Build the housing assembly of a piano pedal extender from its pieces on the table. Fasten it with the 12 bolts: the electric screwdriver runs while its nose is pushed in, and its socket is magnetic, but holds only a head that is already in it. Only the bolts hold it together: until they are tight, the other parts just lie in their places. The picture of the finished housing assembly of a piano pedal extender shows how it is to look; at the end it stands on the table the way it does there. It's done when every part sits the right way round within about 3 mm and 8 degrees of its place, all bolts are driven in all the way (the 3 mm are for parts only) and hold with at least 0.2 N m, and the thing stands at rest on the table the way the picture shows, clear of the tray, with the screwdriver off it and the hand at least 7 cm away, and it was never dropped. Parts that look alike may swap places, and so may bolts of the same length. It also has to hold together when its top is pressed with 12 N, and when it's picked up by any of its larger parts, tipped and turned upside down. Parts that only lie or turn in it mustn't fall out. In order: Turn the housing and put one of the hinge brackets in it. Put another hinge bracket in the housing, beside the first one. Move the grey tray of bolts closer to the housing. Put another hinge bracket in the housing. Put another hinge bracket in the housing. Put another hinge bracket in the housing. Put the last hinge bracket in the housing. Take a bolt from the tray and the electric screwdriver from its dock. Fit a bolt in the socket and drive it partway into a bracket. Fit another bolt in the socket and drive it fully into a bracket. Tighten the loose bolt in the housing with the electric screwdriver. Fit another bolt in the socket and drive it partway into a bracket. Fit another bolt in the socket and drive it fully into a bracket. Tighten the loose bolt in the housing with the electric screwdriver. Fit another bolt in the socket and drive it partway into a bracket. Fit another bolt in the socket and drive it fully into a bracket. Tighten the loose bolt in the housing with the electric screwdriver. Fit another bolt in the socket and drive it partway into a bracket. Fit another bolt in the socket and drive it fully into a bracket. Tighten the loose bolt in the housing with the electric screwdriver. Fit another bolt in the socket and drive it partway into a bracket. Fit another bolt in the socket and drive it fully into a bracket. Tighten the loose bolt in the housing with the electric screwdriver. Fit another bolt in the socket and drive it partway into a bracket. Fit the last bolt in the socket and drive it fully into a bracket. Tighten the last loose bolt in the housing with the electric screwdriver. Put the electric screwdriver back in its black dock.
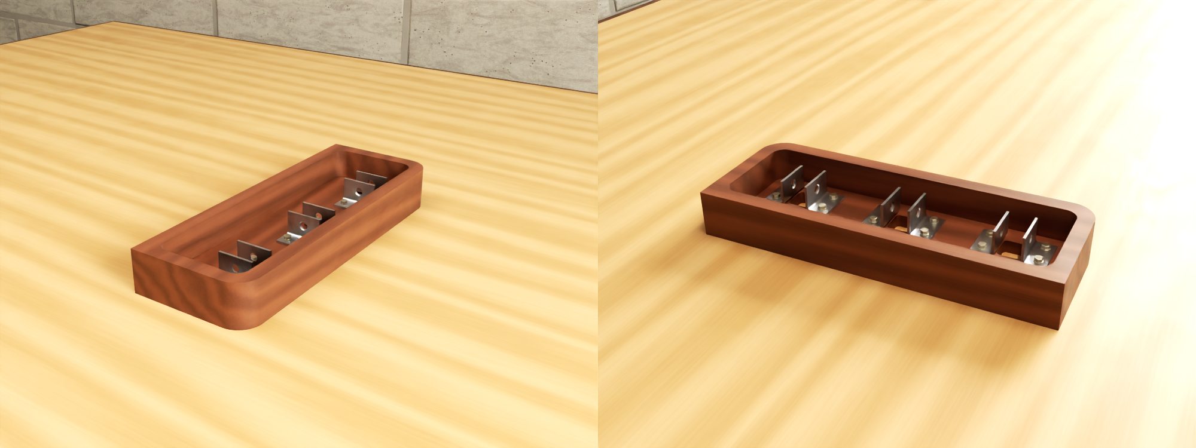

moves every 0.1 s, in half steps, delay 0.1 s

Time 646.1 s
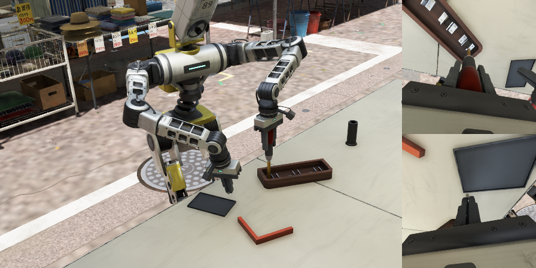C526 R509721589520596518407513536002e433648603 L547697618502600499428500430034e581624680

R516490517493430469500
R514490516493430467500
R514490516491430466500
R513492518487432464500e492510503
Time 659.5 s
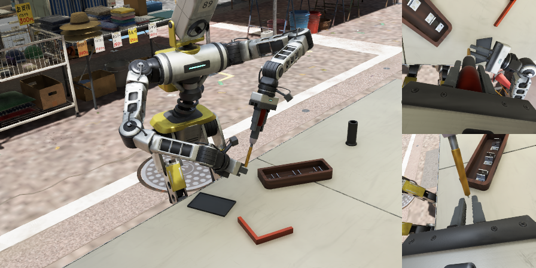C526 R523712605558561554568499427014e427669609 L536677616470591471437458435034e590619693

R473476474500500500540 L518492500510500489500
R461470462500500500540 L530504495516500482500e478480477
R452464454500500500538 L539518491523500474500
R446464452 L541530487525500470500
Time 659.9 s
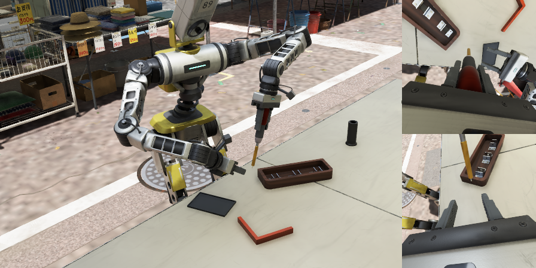C526 R516706599558561554568499427060e423667608 L541678616480596481433472432034e587616691

R448468452 L538538488524500472500
R459474462 L529542493520500479500
R472484476 L518542496513500484500
R486492488 L510538498506500492500
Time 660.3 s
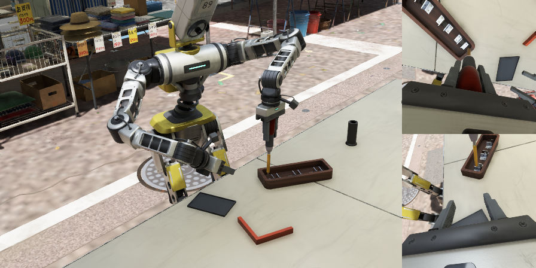C526 R505699590559561554568499427060e419663607 L548687614499600497430497429034e579616680

L503532499
L501522498
R500500500 L501512498
L500506500
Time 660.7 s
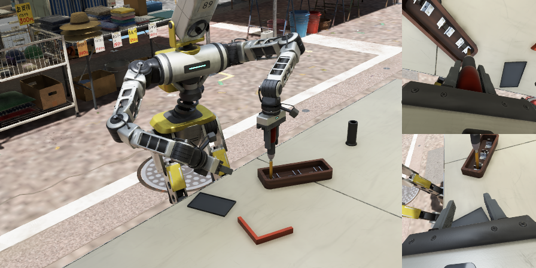C526 R504699589558561554568499427060e418662607 L549693613501600499430500429034e577620678

hold
L500498500501500498500
hold
hold
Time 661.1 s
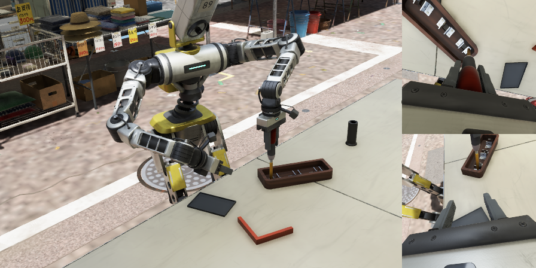C526 R504699589558561554568499427060e418662607 L549694613501600499429501429034e577620677

hold
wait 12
L500502500
L500506500
L499506502
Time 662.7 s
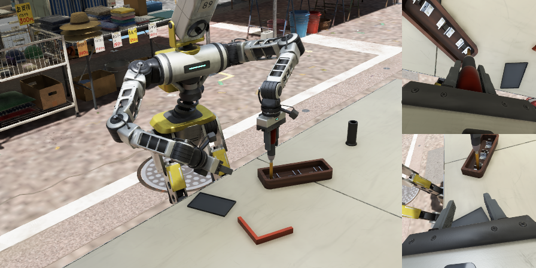C526 R504699589558561554568499427060e418662607 L549694613501600499430501429034e577620677

hold
L500498500
hold
hold
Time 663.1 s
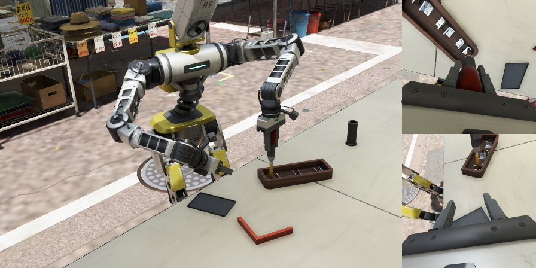C526 R504699589558561554568499427060e418662607 L549695613501600499430501429034e577621677

hold
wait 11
L499500502
L499502502
L500504500
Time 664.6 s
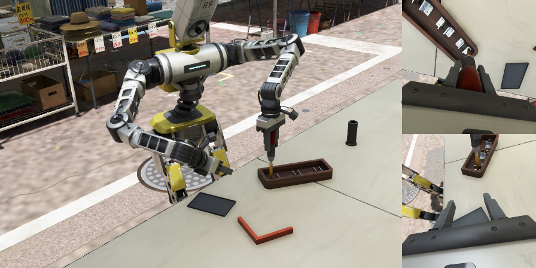C526 R504699589558561554568499427060e418662607 L549695613501600499430501429034e577621677

hold
hold
hold
hold
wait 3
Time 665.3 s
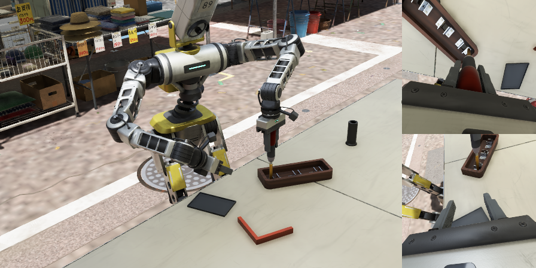C526 R504699589558561554568499427060e418662607 L549696613501600499430500429034e577621677

hold
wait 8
L499502502
L499506502
L501512503
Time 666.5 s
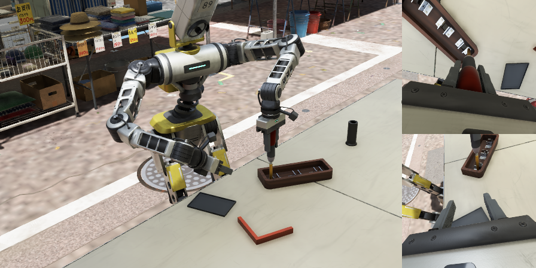C526 R504699589558561554568499427060e418662607 L549696613502600499430500429034e577621677

L501516503
L502514501
L502514501
L502512501500500500500
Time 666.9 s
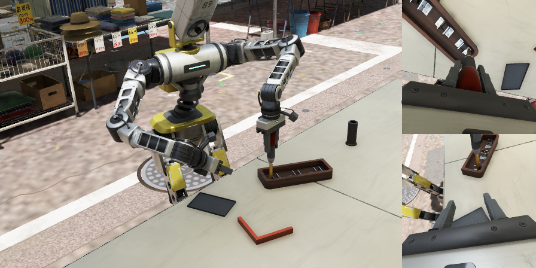C526 R504699589558561554568499427060e418662607 L549697613501600499430500429034e577622677

hold
hold
hold
hold
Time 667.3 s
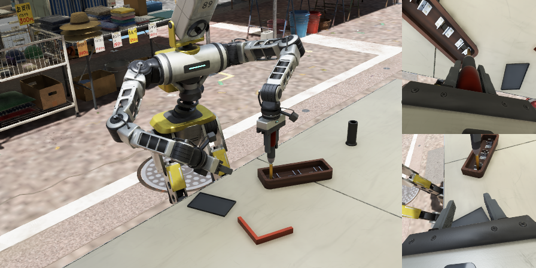C526 R504699589558561554568499427060e418662607 L549697613501600499430500429034e577622677

hold
hold
hold
hold
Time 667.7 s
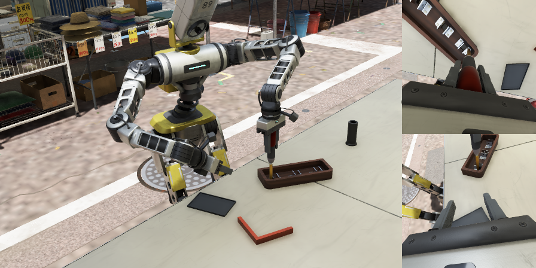C526 R504699589558561554568499427060e418662607 L549697613501600499430500429034e577622677

hold
hold
hold
hold
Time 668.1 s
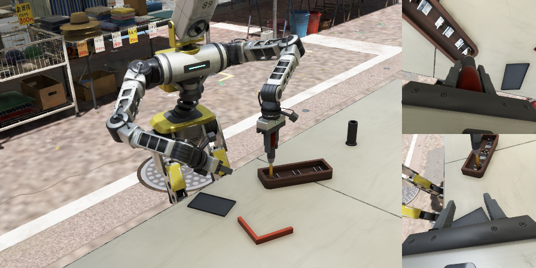C526 R504699589558561554568499427060e418662607 L549697613501600499430500429034e577622677

hold
hold
hold
hold
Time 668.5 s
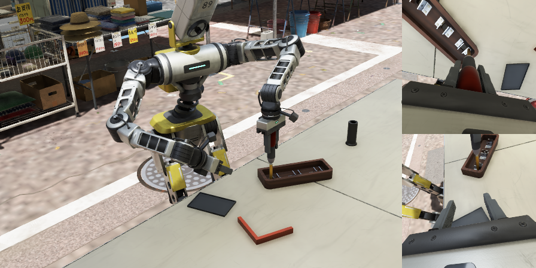C526 R504699589558561554568499427060e418662607 L549697613501600499430500429034e577622677

hold
hold
hold
hold
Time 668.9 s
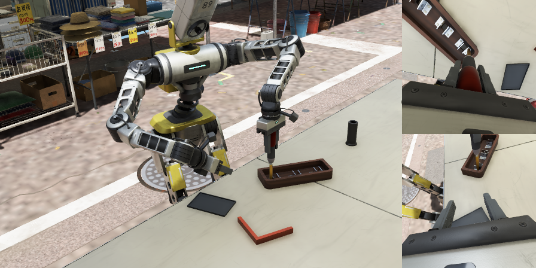C526 R504699589558561554568499427060e418662607 L549697613501600499430500429034e577622677

hold
hold
hold
hold
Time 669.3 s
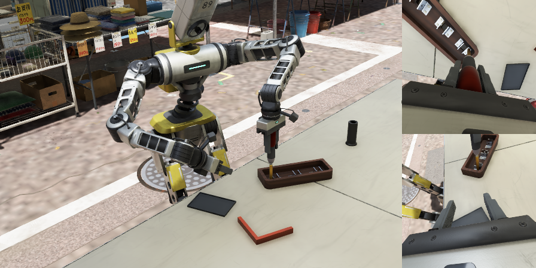C526 R504699589558561554568499427060e418662607 L549697613501600499430500429034e577622677

hold
hold
hold
hold
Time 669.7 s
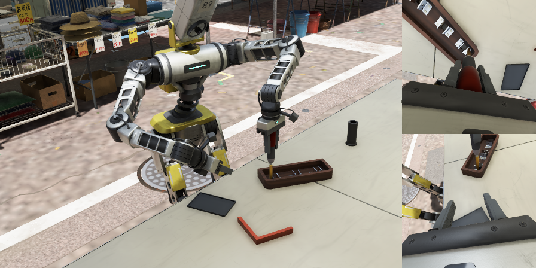C526 R504699589558561554568499427060e418662607 L549697613501600499430500428034e577622677

L499506502
L499504502
L499500506498500499500
L497498514490500497500
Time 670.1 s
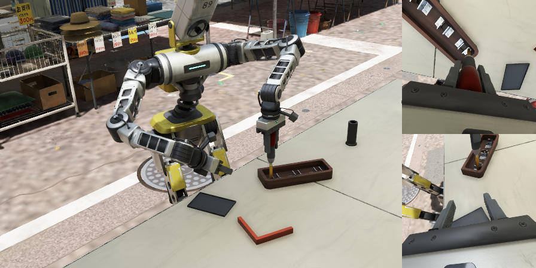C526 R504699589558561554568499427060e418662607 L549697614501600498430500429034e577622677

L496498525481500497500
L495500536473500495500
L494504542468500492500e527470548
L492508541468500492500
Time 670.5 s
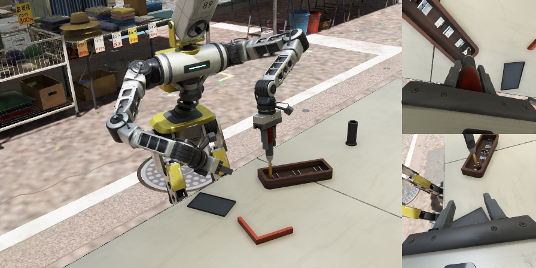C526 R504699589558561554568499427060e418662607 L548697620505598480430489430034e583618684

L493508539470500493500
L492510537471500494500
L493508530478500495500
L496504520483500498500
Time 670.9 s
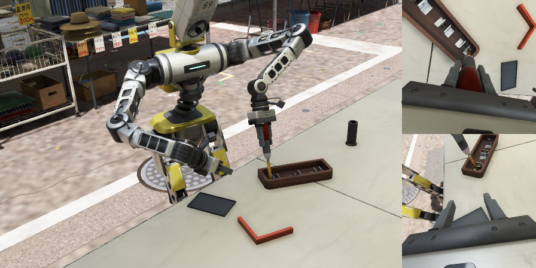C526 R504699589558561554568499427060e418662607 L546699628510590457429476434034e588615693

L497500514488500498500e508506511
L498496512
L498494512
L498494512
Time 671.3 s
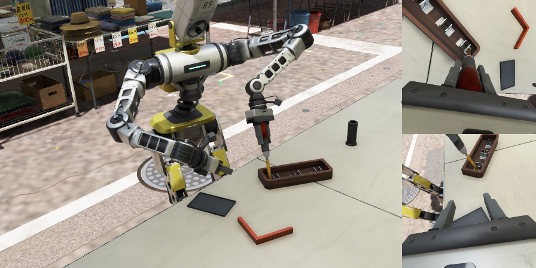C526 R504699589558561554568499427060e418662607 L545699631511586451428472436034e590617696

L497496510
L498496504498500499500
hold
hold
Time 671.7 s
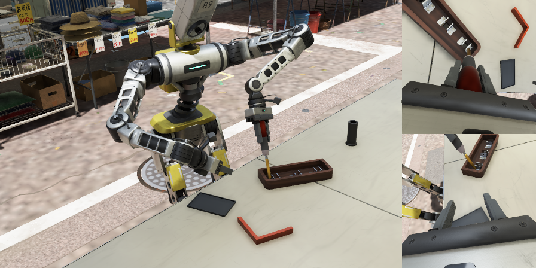C526 R504699589558561554568499427060e418662607 L545699633511586450428472436034e591617697

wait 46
L500496500
L501494498502502501500
L502490492509502500500
L505486487518502500500
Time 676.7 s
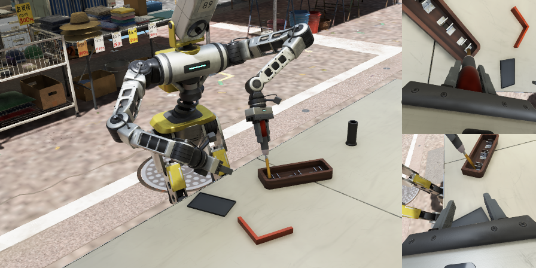C526 R504699589558561554568499427060e418662607 L545698633510587452428473436034e591616697

L506484480524506501500e478470482
L505484473526508502500
L507486470528506503500
L507486470528506503500
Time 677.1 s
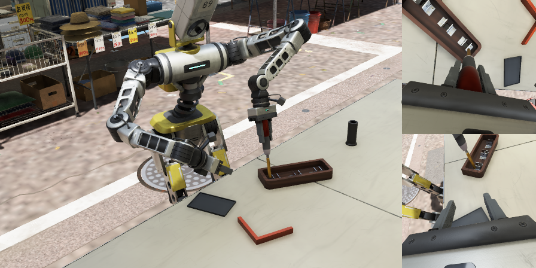C526 R504699589558561554568499427060e418662607 L546695628508595468425484435034e586611693

L507488470527508505500
L505492469527508505500
L505494473525508504500
L503498477520506504500
